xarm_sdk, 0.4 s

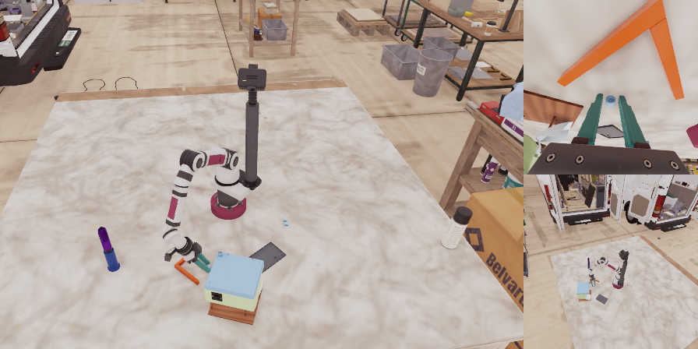R 332 156 15, -36 35 -86, -71 -71 1, 29. Camera 1042 869 1292, -65 -43 -63, -57 82 3
arm.set_servo_cartesian([332.5, 155.7, 15.1, 179.5, 30.1, -45.4])
arm.set_gripper_position(307)

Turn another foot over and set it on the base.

arm.set_servo_cartesian([332.9, 155.8, 17.5, 179.5, 30.1, -45.4])
arm.set_gripper_position(105)
